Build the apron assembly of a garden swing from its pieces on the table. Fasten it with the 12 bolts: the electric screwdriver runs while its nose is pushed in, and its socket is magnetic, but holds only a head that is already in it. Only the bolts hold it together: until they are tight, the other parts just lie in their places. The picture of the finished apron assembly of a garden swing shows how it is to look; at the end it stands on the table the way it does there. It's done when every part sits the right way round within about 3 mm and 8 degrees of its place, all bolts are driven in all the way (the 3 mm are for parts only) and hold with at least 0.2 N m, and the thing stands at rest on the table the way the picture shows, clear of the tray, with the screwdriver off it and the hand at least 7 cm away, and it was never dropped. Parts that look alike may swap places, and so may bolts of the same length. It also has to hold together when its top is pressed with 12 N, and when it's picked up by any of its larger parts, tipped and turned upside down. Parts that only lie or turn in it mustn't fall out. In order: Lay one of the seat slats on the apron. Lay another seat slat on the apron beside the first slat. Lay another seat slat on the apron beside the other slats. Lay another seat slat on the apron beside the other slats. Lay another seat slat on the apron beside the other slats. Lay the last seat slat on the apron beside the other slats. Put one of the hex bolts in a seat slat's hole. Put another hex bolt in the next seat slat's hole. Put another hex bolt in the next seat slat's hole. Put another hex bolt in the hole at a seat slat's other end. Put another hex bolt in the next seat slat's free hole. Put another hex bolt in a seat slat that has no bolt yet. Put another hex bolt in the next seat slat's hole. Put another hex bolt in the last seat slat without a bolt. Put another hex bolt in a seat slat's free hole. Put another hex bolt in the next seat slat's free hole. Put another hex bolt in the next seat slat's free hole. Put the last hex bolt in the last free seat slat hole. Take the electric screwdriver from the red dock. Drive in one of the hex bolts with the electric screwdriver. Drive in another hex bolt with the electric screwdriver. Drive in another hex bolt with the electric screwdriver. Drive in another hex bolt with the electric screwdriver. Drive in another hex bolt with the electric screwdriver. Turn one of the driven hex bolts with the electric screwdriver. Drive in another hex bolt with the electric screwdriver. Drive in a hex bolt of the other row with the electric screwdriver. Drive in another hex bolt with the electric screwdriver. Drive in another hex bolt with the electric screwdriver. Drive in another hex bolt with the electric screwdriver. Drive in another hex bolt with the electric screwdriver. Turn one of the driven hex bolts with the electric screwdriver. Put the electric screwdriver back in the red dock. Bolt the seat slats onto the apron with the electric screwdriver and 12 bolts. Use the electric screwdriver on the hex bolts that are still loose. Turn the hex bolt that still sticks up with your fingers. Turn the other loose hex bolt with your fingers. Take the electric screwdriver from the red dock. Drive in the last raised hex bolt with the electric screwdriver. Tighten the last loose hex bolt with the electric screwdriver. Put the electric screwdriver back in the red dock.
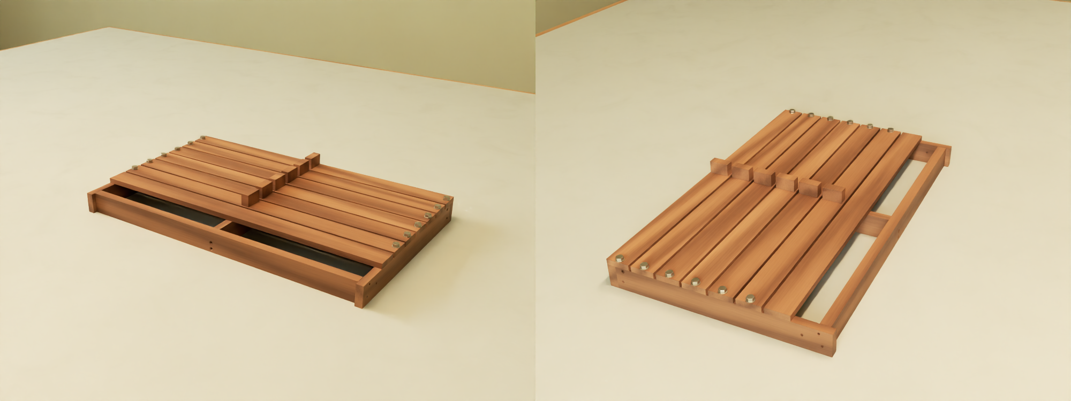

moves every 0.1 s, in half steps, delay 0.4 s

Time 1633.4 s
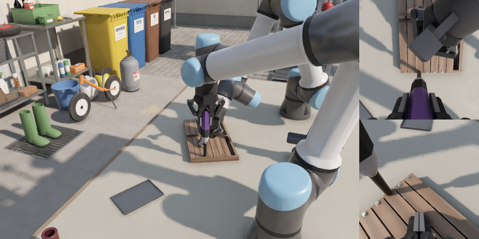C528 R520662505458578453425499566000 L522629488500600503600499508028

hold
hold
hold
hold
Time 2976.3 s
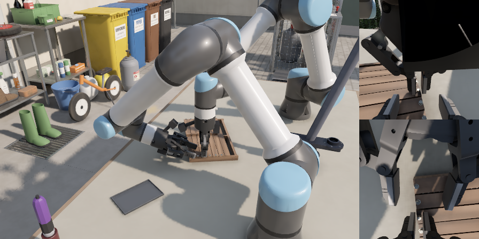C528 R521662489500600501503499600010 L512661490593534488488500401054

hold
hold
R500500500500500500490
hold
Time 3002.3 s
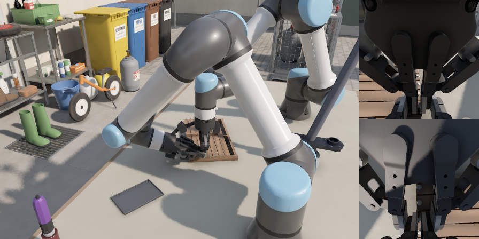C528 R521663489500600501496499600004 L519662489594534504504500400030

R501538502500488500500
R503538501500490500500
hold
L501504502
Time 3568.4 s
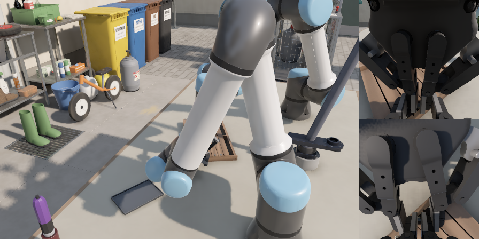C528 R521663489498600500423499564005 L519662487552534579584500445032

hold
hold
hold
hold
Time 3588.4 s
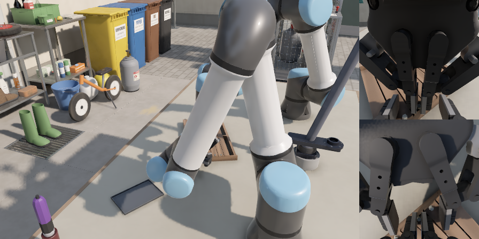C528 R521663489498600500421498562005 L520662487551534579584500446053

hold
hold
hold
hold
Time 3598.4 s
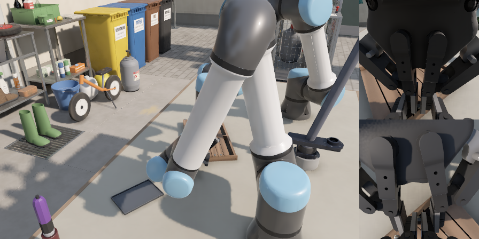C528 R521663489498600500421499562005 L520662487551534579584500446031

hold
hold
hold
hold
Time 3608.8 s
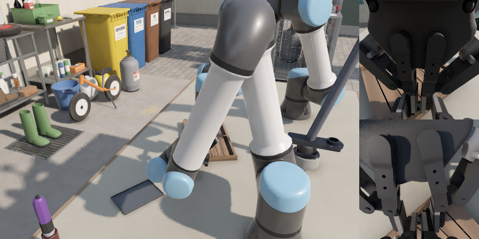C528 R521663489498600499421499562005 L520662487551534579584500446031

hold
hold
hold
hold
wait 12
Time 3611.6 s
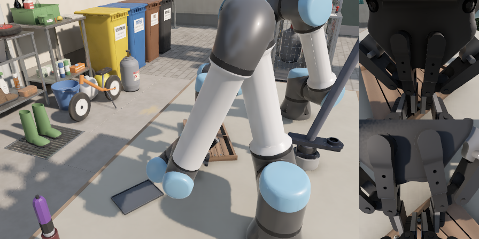C528 R521663489498600499421499562005 L520662487551534579584500446031

hold
hold
hold
hold
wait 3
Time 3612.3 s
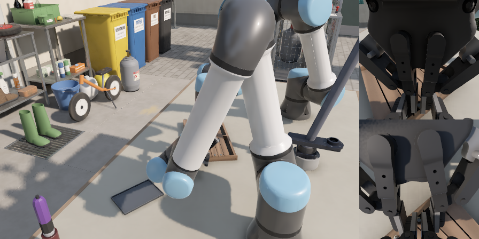C528 R521663489498600499421499562005 L520662487551534579584500446031

hold
hold
hold
hold
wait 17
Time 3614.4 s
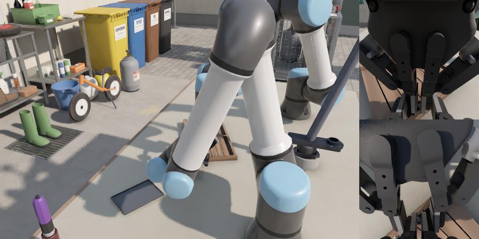C528 R521663489498600499421499562005 L520662487551534579584500446031

hold
hold
hold
hold
hold
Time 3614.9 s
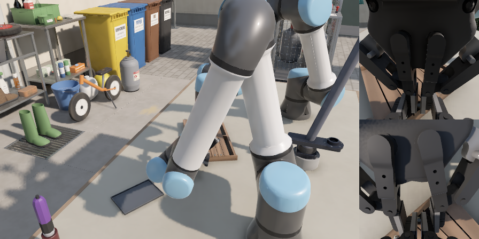C528 R521663489498600499421499562005 L520662487551534579584500446031

hold
hold
hold
hold
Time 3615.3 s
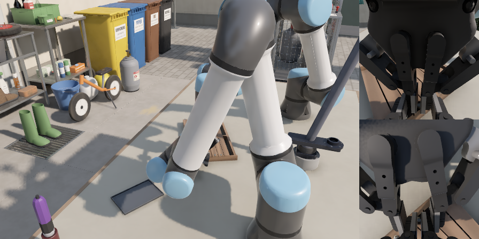C528 R521663489498600499421499562005 L520662487551534579584500446031

hold
hold
hold
hold
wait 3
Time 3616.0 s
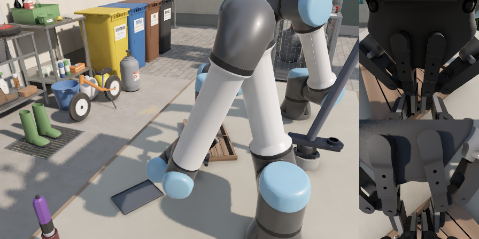C528 R521663489498600499421499562005 L520662487551534579584500446031

hold
hold
hold
hold
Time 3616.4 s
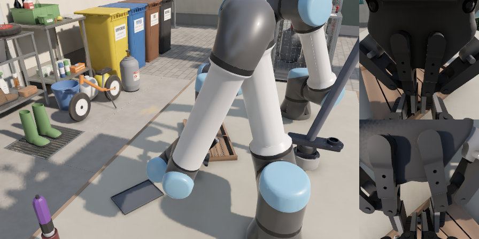C528 R521663489498600499421499562005 L520662487551534579584500446031

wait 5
R508540502501498497500
hold
R508540502502496499500
hold
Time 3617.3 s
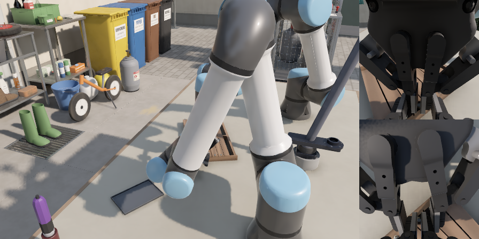C528 R521663489498600499421499562005 L520662487551534579584500446031

hold
hold
hold
hold
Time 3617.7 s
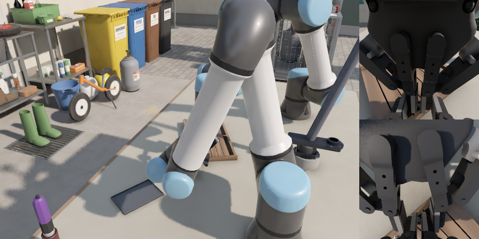C528 R521663489499600499421499561005 L520662487550534580584500446031

hold
hold
hold
hold
hold
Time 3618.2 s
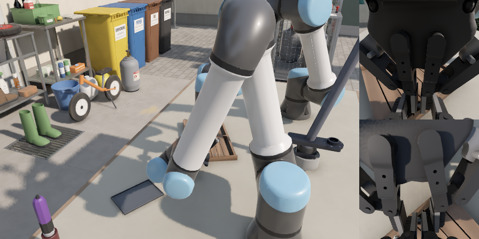C528 R521663489499600499421499561005 L520662487550534580585500447031

hold
hold
hold
hold
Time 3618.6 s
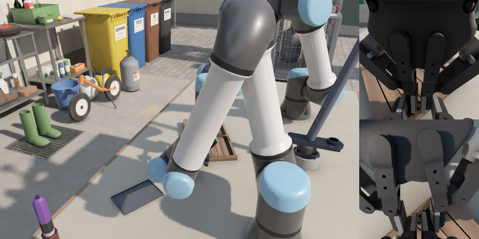C528 R521663489499600499421499561005 L520662487550534580585500447031

hold
hold
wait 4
R508540502501494497500
hold
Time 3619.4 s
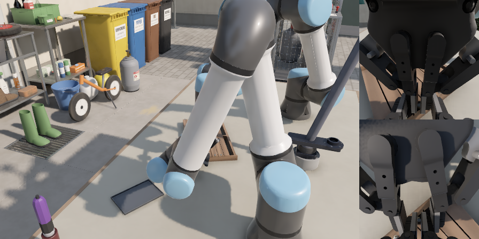C528 R521663489499600499421499561005 L520662487550534580585500447031

R508540502502494499500
R508540502502494499500
hold
hold
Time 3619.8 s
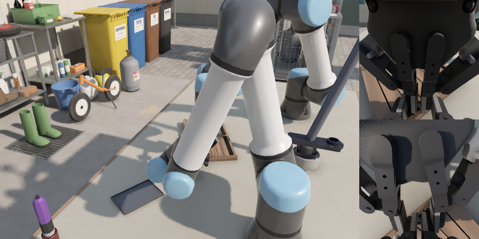C528 R521663489499600499420500560005 L520662487550534580585500447031

hold
hold
hold
hold
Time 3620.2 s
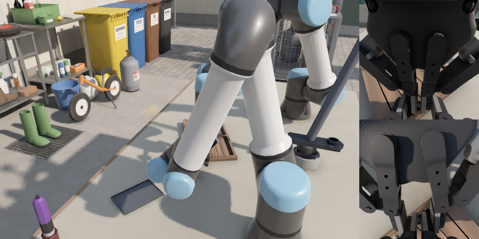C528 R521663489499600499419499559005 L520662487550534580585500447031

hold
hold
hold
hold
hold
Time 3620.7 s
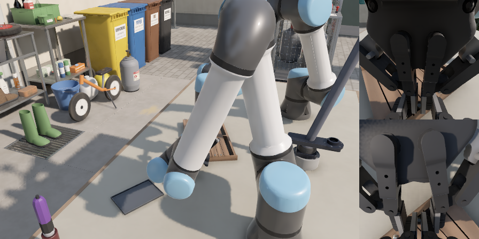C528 R521663489499600499419499559005 L520662487550534580585500447031

hold
hold
hold
hold
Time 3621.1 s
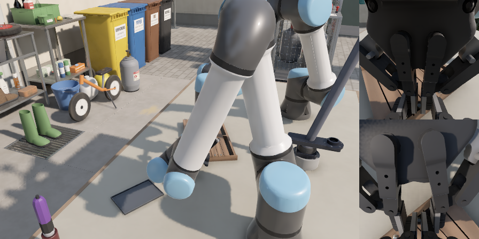C528 R521663489499600499419499559005 L520662487550534580585500447031

hold
hold
hold
hold
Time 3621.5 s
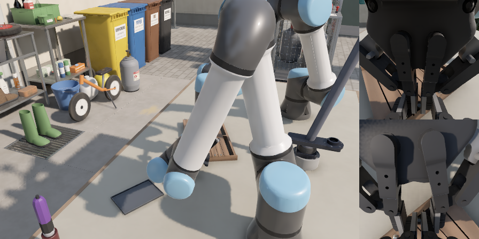C528 R521663489499600499419499559005 L520662487550534580585500447031

hold
R509540504502494499500
hold
hold
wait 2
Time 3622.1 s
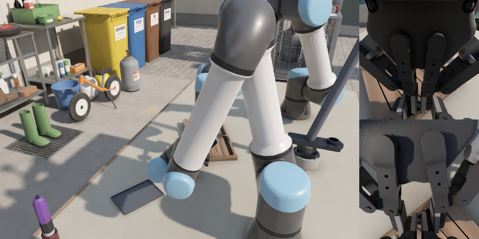C528 R521663489499600499419499559005 L520662487550534580585500447031

hold
hold
hold
hold
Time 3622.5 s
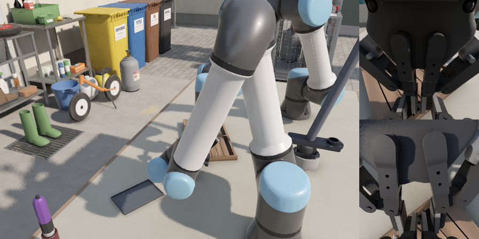C528 R521663489499600499419499558005 L520662487550534580585500447031

hold
hold
hold
hold
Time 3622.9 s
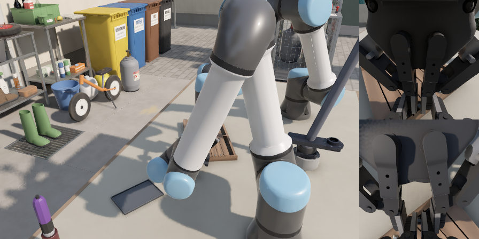C528 R521663489499600499419499558005 L520662487550534580585500447031

hold
hold
hold
hold
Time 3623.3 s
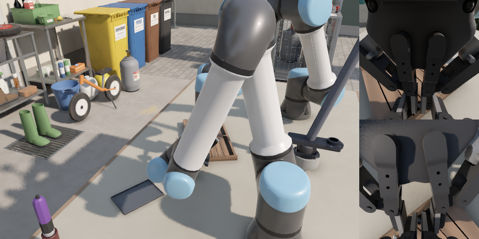C528 R521663489499600499419499558005 L520662487550534580585500447031

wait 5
R509540504501494497500
R509540504501492497500
R509542504502492499500
R509542504502490499500
hold
hold
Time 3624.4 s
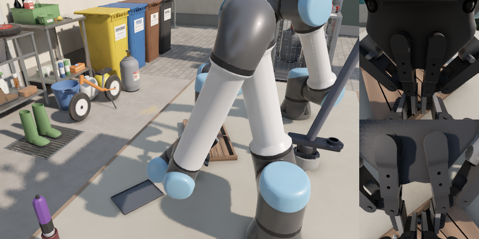C528 R521663489499600499418500557005 L520662487550534580585500447031

hold
hold
hold
hold
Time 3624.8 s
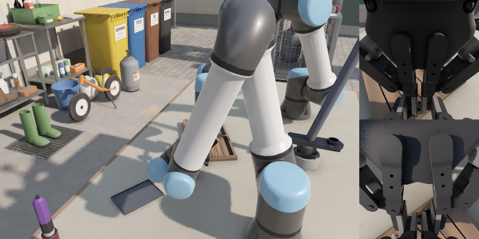C528 R521663489499600499416499555005 L520662487550534580585500447030

hold
hold
hold
hold
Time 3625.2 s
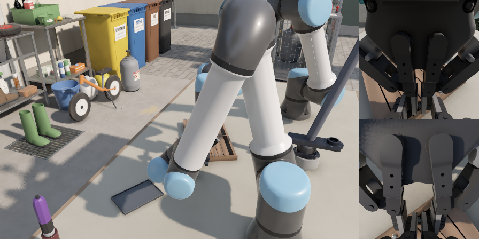C528 R521663489499600499416499555005 L520662487550534580585500447030

hold
hold
hold
hold
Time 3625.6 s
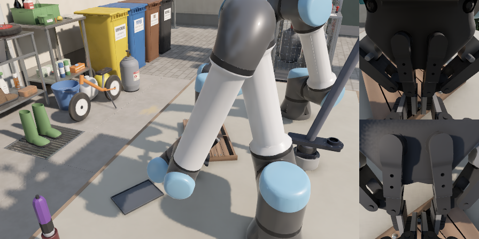C528 R521663489499600499416499555005 L520662487550534580585500447030

hold
hold
hold
hold
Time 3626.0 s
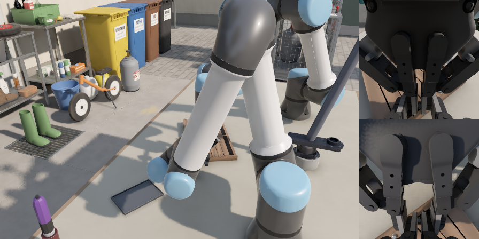C528 R521663489499600499416499555005 L520662487550534580585500447030

hold
hold
R509540504502492499500
R509540504502486499500
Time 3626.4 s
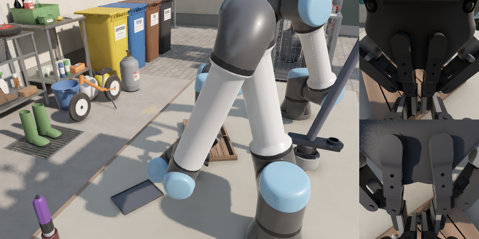C528 R521663489499600499416499555005 L520662487550534580585500447030

R509540504502480499500
R509542504502478499500
R509542504500480500500
R509542504500486500500
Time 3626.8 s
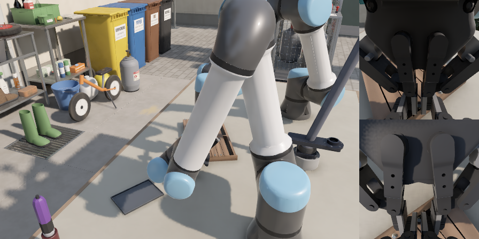C528 R521663489499600499415499552005 L520662488550534580585500447030

hold
hold
hold
hold
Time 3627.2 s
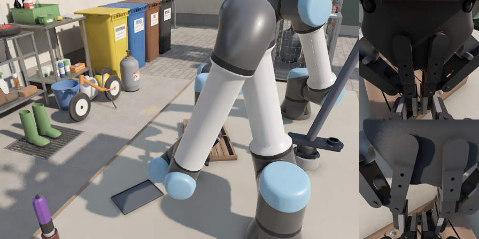C528 R521663489499600499410500544005 L520662488549534580585500448031

hold
hold
hold
hold
hold
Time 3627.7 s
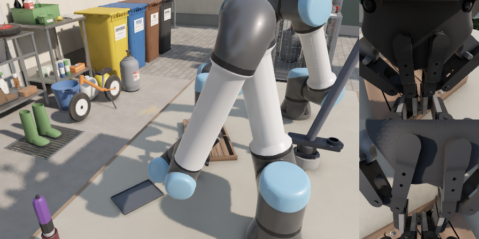C528 R521663489499600499410499544004 L520662488549534580585500447031

R509542504502494499500
hold
hold
hold
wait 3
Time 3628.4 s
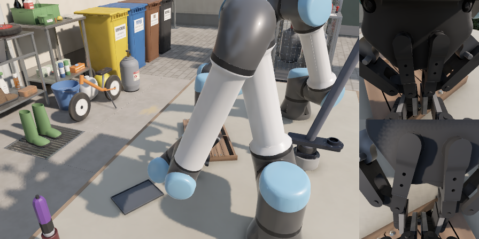C528 R521663489499600499410499544004 L520662488549534580585500448031

hold
hold
hold
hold
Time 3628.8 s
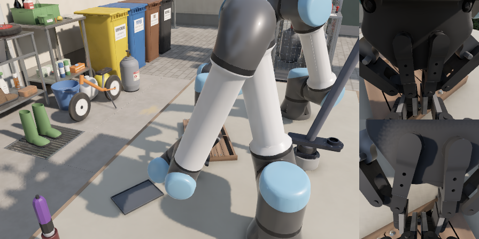C528 R521663489499600499410499544004 L520662488549534580585500448031

hold
hold
hold
hold
hold
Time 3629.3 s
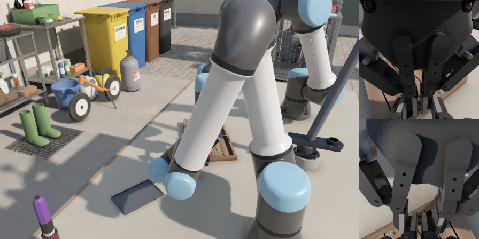C528 R521663489499600499410499544004 L520662488549534580585500447031

hold
hold
hold
hold
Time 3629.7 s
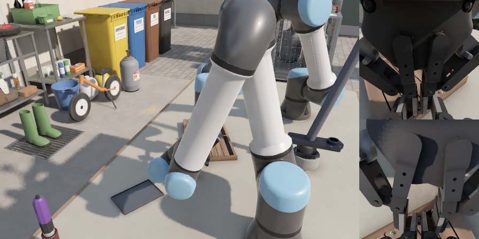C528 R521663489499600499410499544004 L520662488549534580585500447031

hold
hold
hold
hold
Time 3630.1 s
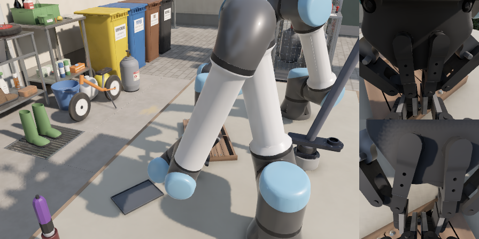C528 R521663489499600499410499544004 L520662488549534580585500447031

hold
hold
hold
hold
